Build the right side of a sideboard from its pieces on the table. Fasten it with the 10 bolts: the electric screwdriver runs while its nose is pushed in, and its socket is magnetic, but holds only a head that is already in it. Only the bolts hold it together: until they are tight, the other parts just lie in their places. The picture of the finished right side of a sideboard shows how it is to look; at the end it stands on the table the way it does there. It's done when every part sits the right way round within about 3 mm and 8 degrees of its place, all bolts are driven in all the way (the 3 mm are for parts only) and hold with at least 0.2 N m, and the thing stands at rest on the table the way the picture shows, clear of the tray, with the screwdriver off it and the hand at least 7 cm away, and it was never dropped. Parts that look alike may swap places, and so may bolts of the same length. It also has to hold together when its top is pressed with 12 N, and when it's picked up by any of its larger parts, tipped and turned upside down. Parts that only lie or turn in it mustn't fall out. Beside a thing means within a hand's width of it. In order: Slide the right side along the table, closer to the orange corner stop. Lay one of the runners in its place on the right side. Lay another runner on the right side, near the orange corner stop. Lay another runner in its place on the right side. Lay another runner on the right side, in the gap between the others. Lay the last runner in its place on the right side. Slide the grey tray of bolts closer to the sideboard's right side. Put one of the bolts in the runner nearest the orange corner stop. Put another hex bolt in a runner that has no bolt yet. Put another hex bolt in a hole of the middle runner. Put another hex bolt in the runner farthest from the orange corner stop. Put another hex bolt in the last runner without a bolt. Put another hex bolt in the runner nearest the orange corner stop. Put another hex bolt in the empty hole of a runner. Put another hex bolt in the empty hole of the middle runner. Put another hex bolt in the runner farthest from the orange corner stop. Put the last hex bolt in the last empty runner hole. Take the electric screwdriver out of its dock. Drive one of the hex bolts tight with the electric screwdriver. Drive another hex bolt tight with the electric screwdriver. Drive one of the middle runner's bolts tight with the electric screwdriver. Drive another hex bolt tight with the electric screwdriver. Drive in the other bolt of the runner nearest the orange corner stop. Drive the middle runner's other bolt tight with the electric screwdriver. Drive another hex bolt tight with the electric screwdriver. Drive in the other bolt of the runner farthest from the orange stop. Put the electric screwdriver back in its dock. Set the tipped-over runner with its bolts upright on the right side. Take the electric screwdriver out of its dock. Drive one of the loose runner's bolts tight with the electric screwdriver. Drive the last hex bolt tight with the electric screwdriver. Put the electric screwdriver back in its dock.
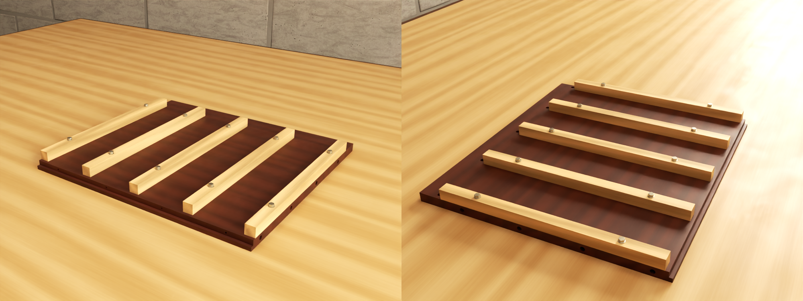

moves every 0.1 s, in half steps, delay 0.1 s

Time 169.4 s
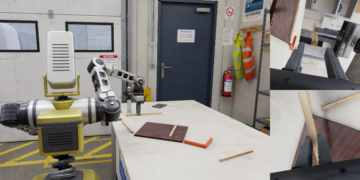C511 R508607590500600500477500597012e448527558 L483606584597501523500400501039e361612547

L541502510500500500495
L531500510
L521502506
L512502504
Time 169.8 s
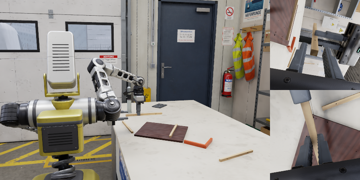C511 R508607590500600499477500597012e448527558 L492606586597501523500400501031e371612547

hold
hold
L500500500500500500468
hold
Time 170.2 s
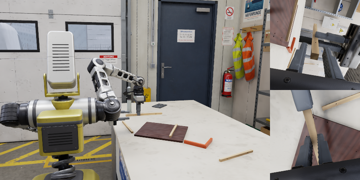C511 R508607590500600499477500597012e448527558 L493606586597501523501400501031e373612546

hold
hold
hold
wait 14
R500500500500498500528
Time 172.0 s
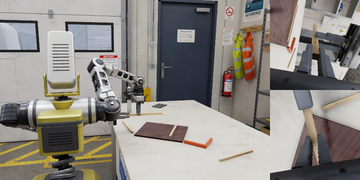C511 R508607590500600499477500597012e448527558 L493606587597501523501400501011e373612546

hold
R500500500500500500500
hold
L500500500520500504500
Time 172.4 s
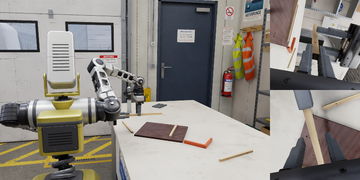C511 R508607590500600500477500597040e448527558 L493606587597501523501400501011e373612546

L500500500558500514500
L501500498588500522500
L501500498599500524500
L500500500599502524500
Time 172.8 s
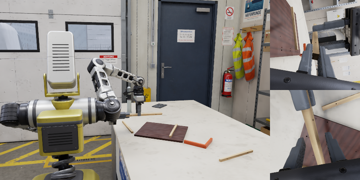C511 R508607590500600500477500597040e448527558 L493606586597501523510408462011e374613546

L499500502599502524500
L500500500599500524500
L500500500599500524500
L500500500580500519500
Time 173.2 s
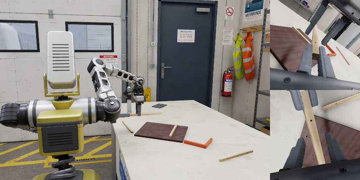C511 R508607590500600499477500597040e448527558 L493606587597501523522463410011e374614546

L498500499539500509500
hold
L500500500502500501500
R500500500500500500460
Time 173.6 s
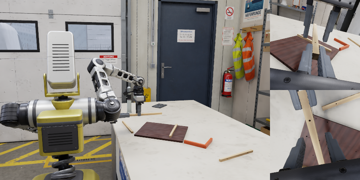C511 R508607590500600499477500597040e448527558 L493606586597500523523499403011e374614546

hold
hold
hold
L500500500500500500528
hold
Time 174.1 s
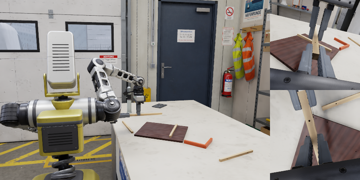C511 R508607590500600500477500597012e448527558 L493606586597501523523500403011e374613546

hold
hold
hold
L491500498
L481500495
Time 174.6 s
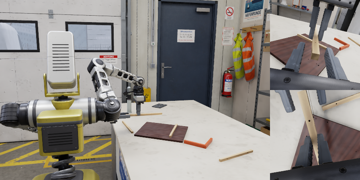C511 R508607590500600499477501597012e448527558 L493606586597501523523500403039e374613546

L465500492
L449498490
L443498487
L446500484
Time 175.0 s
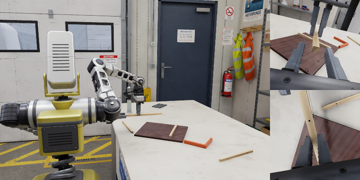C511 R508607590500600499477500597012e448527558 L486606585597501523523500403039e365614546

L459500487
L472498493
L487498497
L497500497
